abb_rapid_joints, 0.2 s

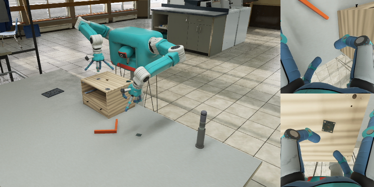R joints 114 20 -92 82 -64 74 35, 416 57 1013, 0 4 -100, -73 -69 -3, 39, tips 0 -26 111, 95 0 110, 0 26 111, -96 0 109. L joints 68 81 -76 76 -52 76 -54, 482 435 941, 0 -48 -88, 56 -73 40, 39, tips 0 26 111, 96 0 108, 0 -26 112, -96 0 108. Torso joints 429. Base. Camera 1349 1373 1588, -64 -63 -43, -70 71 0
T_ROB_R: MoveAbsJ [114.3,20.2,-91.6,81.7,-64.1,73.7,35.5], vmax, fine, tool0;
T_ROB_R: g_MoveTo 39.3;
T_ROB_R: Set_thumb [0.0,-26.4,110.9];
T_ROB_R: Set_index [94.9,0.0,109.8];
T_ROB_R: Set_middle [0.0,26.3,111.3];
T_ROB_R: Set_ring [-96.2,0.0,108.6];
T_ROB_L: MoveAbsJ [68.3,81.5,-75.6,76.1,-51.5,75.7,-54.1], vmax, fine, tool0;
T_ROB_L: g_MoveTo 38.8;
T_ROB_L: Set_thumb [0.0,26.1,111.4];
T_ROB_L: Set_index [95.9,0.0,108.4];
T_ROB_L: Set_middle [0.0,-26.2,111.6];
T_ROB_L: Set_ring [-96.5,0.0,108.3];
Set_torso [429.3];
Set_base [0.0,0.0,0.0];

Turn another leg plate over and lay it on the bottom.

T_ROB_R: MoveAbsJ [114.7,18.3,-92.6,79.8,-63.7,75.1,37.4], vmax, fine, tool0;
T_ROB_R: Set_thumb [0.0,-26.0,111.0];
T_ROB_R: Set_index [96.3,0.0,108.4];
T_ROB_R: Set_middle [0.0,26.4,111.2];
T_ROB_R: Set_ring [-96.5,0.0,108.7];
T_ROB_L: MoveAbsJ [68.5,79.4,-78.4,72.6,-61.1,74.3,-55.9], vmax, fine, tool0;
T_ROB_L: g_MoveTo 38.4;
T_ROB_L: Set_thumb [0.0,26.4,111.9];
T_ROB_L: Set_index [96.0,0.0,108.3];
T_ROB_L: Set_middle [0.0,-26.7,111.6];
T_ROB_L: Set_ring [-96.5,0.0,108.4];
